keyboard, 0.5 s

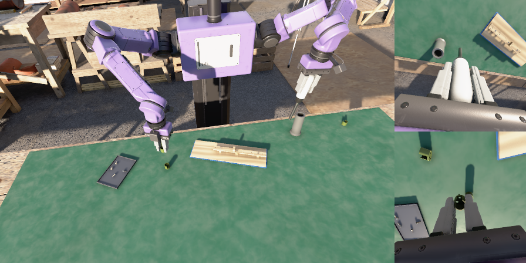R -183 689 650, -1 100 0, 96 1 -27, 19. L 354 509 740, -14 99 3, -97 -13 -19, 32. Base. Camera 779, -5 68 73, 100 7 0

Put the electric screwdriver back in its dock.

R> d113 r1 w6 q33 x5 L> d26 r5 w33 k2 e23 l5 x10
